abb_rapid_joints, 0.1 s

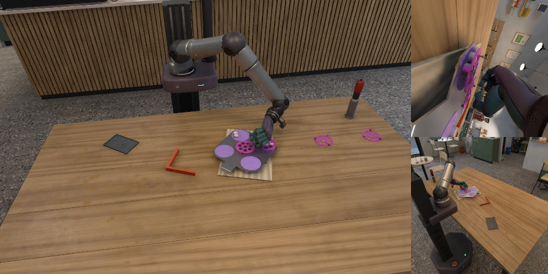R joints -42 71 20 75 93 -90 -106, 500 274 58, 9 -88 -46, 100 10 1, 6, tips 17 32 106, 18 63 108, 6 43 74, -10 41 66, -21 39 59. Torso joints 669. Base. Camera 1452 13 877, -78 5 -62, 10 99 -4
MoveAbsJ [-42.1,71.2,20.2,74.8,93.3,-89.6,-106.3], vmax, fine, tool0;
g_MoveTo 6.2;
Set_thumb [17.4,31.8,105.9];
Set_index [18.1,62.8,107.7];
Set_middle [5.9,43.3,73.8];
Set_ring [-9.5,40.6,66.0];
Set_little [-21.5,39.2,59.2];
Set_torso [669.2];
Set_base [0.0,0.0,0.0];

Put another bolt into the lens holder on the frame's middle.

MoveAbsJ [-37.6,65.1,21.0,86.0,93.6,-86.2,-96.4], vmax, fine, tool0;
g_MoveTo 6.4;
Set_thumb [17.4,31.6,106.0];
Set_index [18.1,62.7,107.7];
Set_middle [5.9,43.3,73.4];
Set_ring [-9.5,40.6,66.2];
Set_little [-21.3,39.2,59.1];
